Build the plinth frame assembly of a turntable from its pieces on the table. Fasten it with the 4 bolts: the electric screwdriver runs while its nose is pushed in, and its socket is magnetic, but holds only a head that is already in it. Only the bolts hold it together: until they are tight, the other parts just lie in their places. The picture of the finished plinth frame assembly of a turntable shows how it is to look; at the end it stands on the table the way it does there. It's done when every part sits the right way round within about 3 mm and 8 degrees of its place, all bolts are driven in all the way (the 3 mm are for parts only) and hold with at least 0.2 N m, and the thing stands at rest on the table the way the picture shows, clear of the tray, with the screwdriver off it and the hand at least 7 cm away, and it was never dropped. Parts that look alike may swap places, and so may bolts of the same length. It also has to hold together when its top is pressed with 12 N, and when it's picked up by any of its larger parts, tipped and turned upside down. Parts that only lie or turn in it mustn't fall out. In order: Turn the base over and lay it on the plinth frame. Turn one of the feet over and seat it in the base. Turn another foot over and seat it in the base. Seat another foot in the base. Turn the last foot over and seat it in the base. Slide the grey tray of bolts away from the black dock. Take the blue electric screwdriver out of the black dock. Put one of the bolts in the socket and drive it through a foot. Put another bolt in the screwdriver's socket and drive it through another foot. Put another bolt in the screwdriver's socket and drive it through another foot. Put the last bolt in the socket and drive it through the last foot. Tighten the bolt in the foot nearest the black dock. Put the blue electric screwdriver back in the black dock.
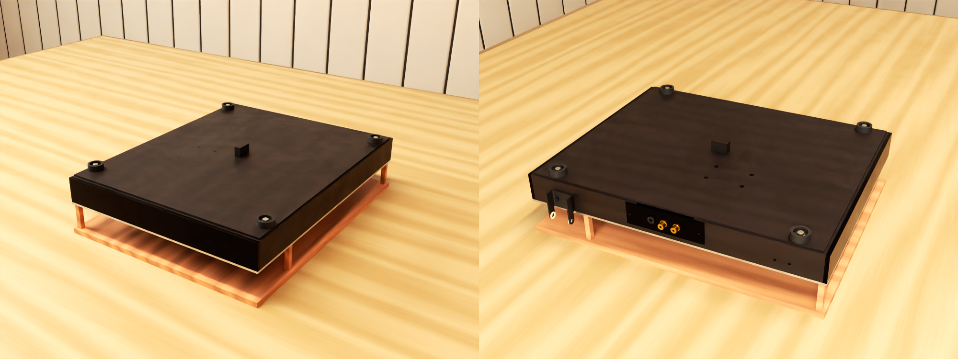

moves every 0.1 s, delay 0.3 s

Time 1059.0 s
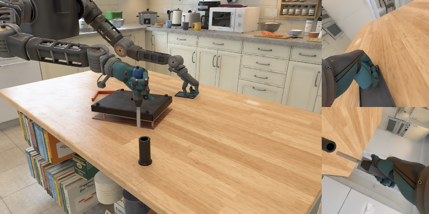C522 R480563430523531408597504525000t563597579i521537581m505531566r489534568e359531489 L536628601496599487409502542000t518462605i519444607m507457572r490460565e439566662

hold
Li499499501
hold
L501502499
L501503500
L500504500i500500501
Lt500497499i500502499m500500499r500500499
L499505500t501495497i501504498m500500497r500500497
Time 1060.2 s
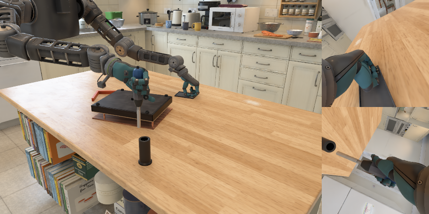C522 R480562430523531408597504525000t563597579i521537581m505531566r489534568e359531489 L537628601496599486409503542000t518461605i519445606m507457573r490460565e439566662

L497506501i501504499m500500497r500500497
Lt500496499i501504499m500500497r500499497
L496507501m500500497
Li500504499m500500497r500499498
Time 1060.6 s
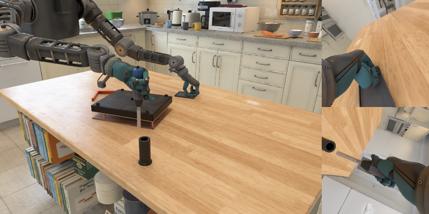C522 R480562430523531408597504525000t563597579i521537581m505531566r489534568e359531489 L537628601497599486409503542000t518459604i519447606m507457568r490459561e439566661

Lm500499498r500499498
Lm500499498
Lr500499499
Lm500499499r500499499
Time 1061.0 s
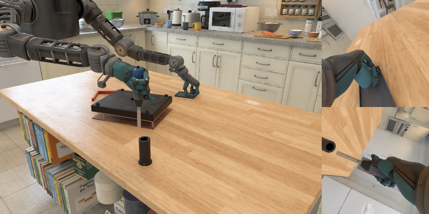C522 R480562430523531408597504525000t563597579i521537581m505531566r489534568e359531489 L537628601497599486409503542000t518458604i519447606m507457565r490458557e439566661

Le498501495
hold
hold
Li501505498
L496504501
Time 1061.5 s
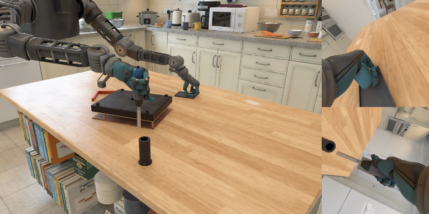C522 R480562430523531408597504525000t563597579i521537581m505531566r489534568e359531489 L537628601497599486409503542000t518458605i519447606m507455563r490457556e439566661

L496501501
L496498501t501496498
L498494501
L501489500
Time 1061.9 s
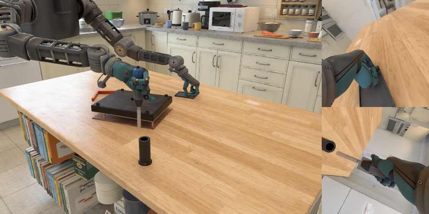C522 R480562430523531408597504525000t563597579i521537581m505531566r489534568e359531489 L537628601496599486409503542000t518458605i519447606m507455563r490457556e438566660

L502486499
hold
L500497500
hold
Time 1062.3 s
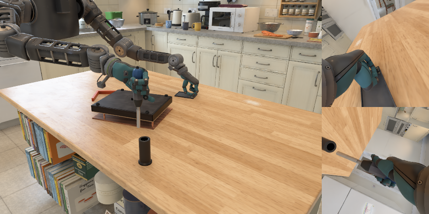C522 R480563430523531408597504525000t563597579i521537581m505531566r489534568e359531489 L536625601496599487409502542000t518459605i520448606m507455563r490457556e438567661

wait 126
L500499499t500498499i500501500m500501503r500501503
L500498499t500506501i499493501m499501506r500503506
L500496500501499500500t500513501i498486501m499502509r500502506
L500496501502498501500t500509501i499491501m500500505r500501506e503499503
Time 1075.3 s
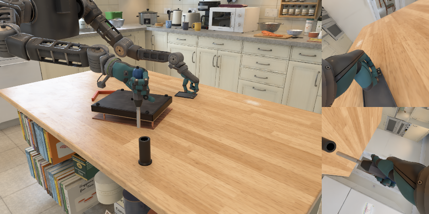C522 R480563430523531408597504525000t563597579i521537581m505531566r489534568e359531489 L536623601496599487409502542000t518459605i520448606m507455563r490457556e438567662

L500496502505495502500t499510502i498490501r500500505
L501497502507492502500t499506501i499495500m500500502
L500498501509491503500m500500503
L499499501509491503500t500502499m500500503
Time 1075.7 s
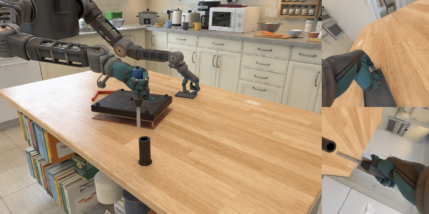C522 R480563430523531408597504525000t563597579i521537581m505531566r489534568e359531489 L536622601496599487409501541004t518467606i518438607m506457570r490459562e438567662

L499499502507492502500
L500499502505495501500
hold
L500499500501499500500
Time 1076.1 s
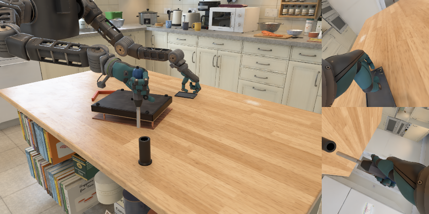C522 R480562430523531408597504525000t564597579i521537581m505531566r489534568e359531489 L536621603492600498405493529015t517474607i517432607m506457574r490459566e440564659

hold
hold
hold
hold
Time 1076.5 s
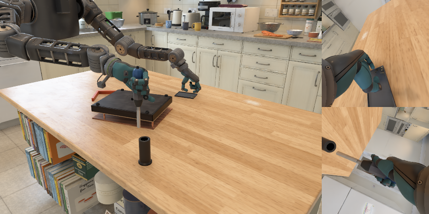C522 R480562430523531408597504525000t564597579i521537581m505531566r489534568e359531489 L536621604491600502403491524015t517475606i517432607m506456574r490459566e440564658

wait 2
L500501499
L500502499
L500503499
L501505500
L501506500
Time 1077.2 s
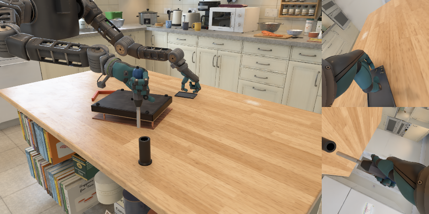C522 R480563430523531408597504525000t564597579i521537581m505531566r489534568e359531489 L536621604491600502403491524015t517475606i517432607m506456574r490459566e440564658

L501506500
L500504499
L500503500
L500503500
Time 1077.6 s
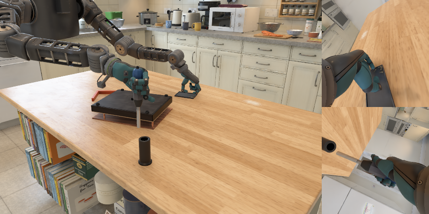C522 R480563430523531408597504525000t564597579i521537581m505531566r489534568e359531489 L536623604491600502403491524015t517475606i517432607m506456574r490459566e440564657

hold
L500502500
L500502499
hold
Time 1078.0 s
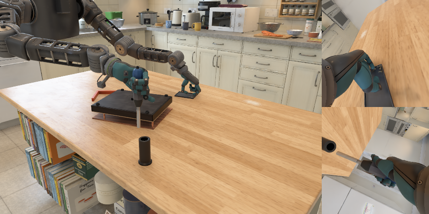C522 R480563430523531408597504525000t564597579i521537581m505531566r489534568e359531489 L536625604491600502403491524015t517475606i517432607m506456574r490459566e440564657

L500502499
L500500500
hold
Li500499501
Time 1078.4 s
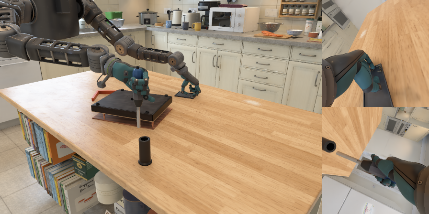C522 R480563430523531408597504525000t564597579i521537581m505531566r489534568e359531489 L536626603491600502403491524015t517475606i517432607m506456574r490459566e440563657

hold
hold
hold
hold
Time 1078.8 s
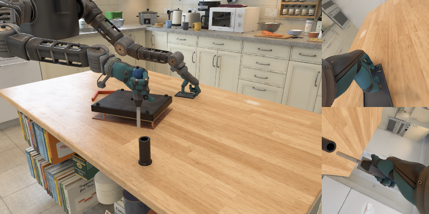C522 R480563430523531408597504525000t564597579i521537581m505531566r489534568e359531489 L536626603491600502403491524015t517475606i517432607m506456574r490459566e440564657

hold
hold
hold
hold
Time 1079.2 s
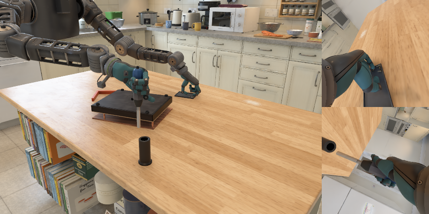C522 R480563430523531408597504525000t564597579i521537581m505531566r489534568e359531489 L536626603492600502403491524015t517475606i517431608m506456574r490459566e440564657

L500501500
L500501501
hold
L499501502i499500500
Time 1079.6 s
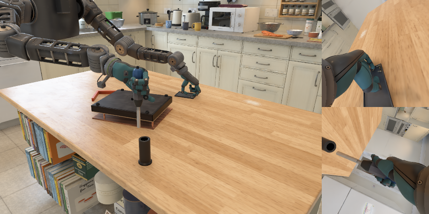C522 R480563430523531408597504525000t564597579i521537581m505531566r489534568e359531489 L536626603492600502403491524015t517475606i517431608m506456574r490459566e440564657

L499501503
L499501504
L499501504
L499501504
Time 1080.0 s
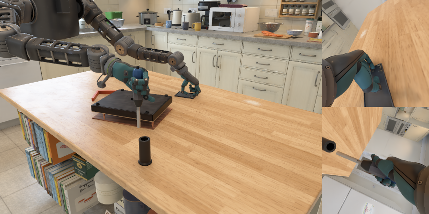C522 R480563430523531408597504525000t564597579i521537581m505531566r489534568e359531489 L536626604492600502403491524015t517475606i517432608m506456574r490459566e440564657

L499501504
L499501504
L498501504
L498501504i499499501
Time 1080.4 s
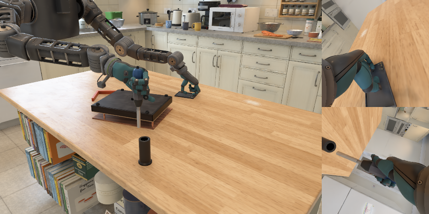C522 R480563430523531408597504525000t564597579i521537581m505531566r489534568e359531489 L535626606492600502403491524015t517475606i517432607m506456574r490459566e439565659

L499501505
L499501505
L499501505
L498501504
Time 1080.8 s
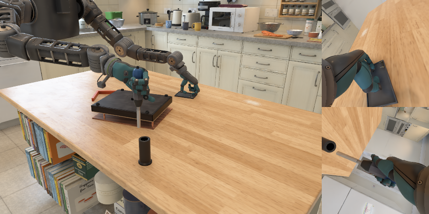C522 R480563430523531408597504525000t564597579i521537581m505531566r489534568e359531489 L535626607492600502403491524015t517475606i517432607m506456574r490459566e439566660

L498501504i499499501
hold
hold
hold
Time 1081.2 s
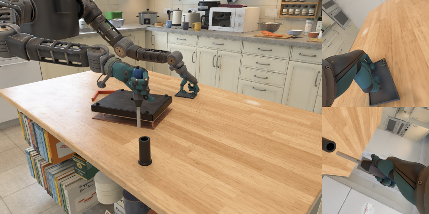C522 R480563430523531408597504525000t564597579i521537581m505531566r489534568e359531489 L535626609492600502403492524015t517475606i517432607m506456574r490459566e438567662

hold
Le497502492
hold
hold
Li499499501
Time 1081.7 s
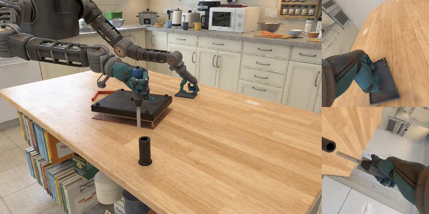C522 R480562430523531408597504525000t564597579i521537581m505531566r489534568e359531489 L534626610492600502403491524015t517475606i517432608m506456574r490459566e438567662

L500501500
hold
L500499499e504498505
L499497500t500499500i500500501
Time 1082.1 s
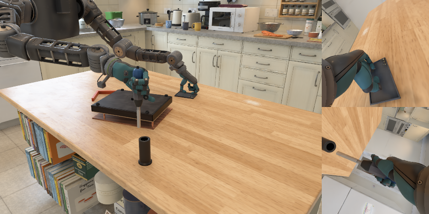C522 R480563430523531408597504525000t564597579i521537581m505531566r489534568e359531489 L534626610492600502403491524015t517475606i517432608m506456574r490459566e437568661

L500494502499499500500i500501500
L501492501498496499500t500498500i500503499
L503492503497492499500
L504493504496488498500t500495499i501505498m500500498r500500498
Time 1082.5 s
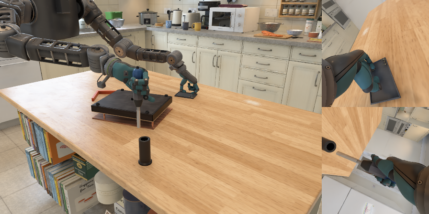C522 R480563430523531408597504525000t564597579i521537581m505531566r489534568e359531489 L534625610492600502403491524015t517474606i517431608m506456574r490459566e438568662

L505495507495485497500t501491497i502509496m500500497r500500497e498502507
L505496508495483497500t501487495i502512494m500500497r500500497e500501511
L506496509495483497500i501510496m500500497r500500497
L505496507495484497500t501491497i501508498m500500497r500500497
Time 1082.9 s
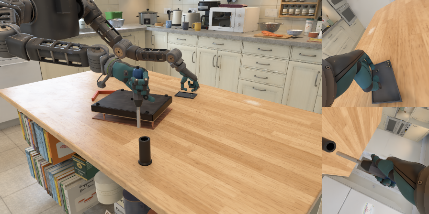C522 R480562430523531408597504525000t564597579i521537581m505531566r489534568e359531489 L535622611494600496401494512009t517471606i518436607m506456573r490459565e436569663

L504497505495488497500t500497500i500503501m500500497r500500497
L502498503497491498500t500497500i500502501m500500497r500499497
L502499502t499507504i498494505m500500503r500500506
Lr500501506
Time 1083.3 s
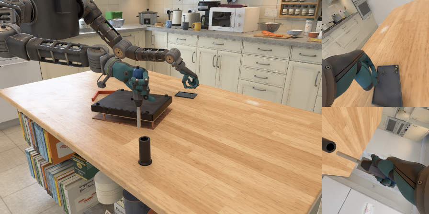C522 R480563430523531408597504525000t564597579i521537581m505531566r489534568e359531489 L538620615500599488401499489000t518459602i520447603m507456569r490459561e436570666

L501500500500500500500r500501506
Lm500500502
Li500499500m500500502
Lm500500502
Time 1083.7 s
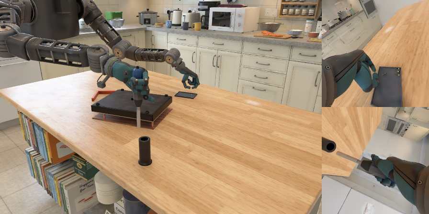C522 R480562430523531408597504525000t564597579i521537581m505531566r489534568e359531489 L538620615502599487401499483000t517465606i518442608m507457571r490460565e435570665

Lm499500502
hold
Lm500500501
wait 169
L500500499
L500501498
L500502497500500499500
L500503497
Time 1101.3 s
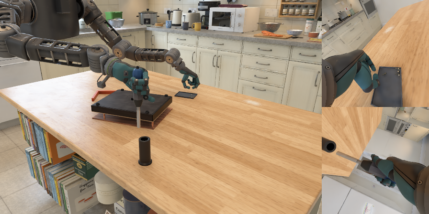C522 R480563430523531408597504525000t564597579i521537581m505531566r489534568e359531489 L538620615502599486401499483002t517466606i518440608m506457574r490460566e435570666

L499504497500500499500
L500505496
L500505495500500499500
L500504495e502498502
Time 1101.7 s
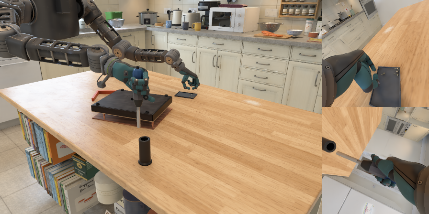C522 R480563430523531408597504525000t564597579i521537581m505531566r489534568e359531489 L538621614503599487401500483002t517466606i518440608m506457574r490460566e435571665

L500505495500499499500
L502505497500499499500e505496503
L501505496500500499500
L501504497500500499500
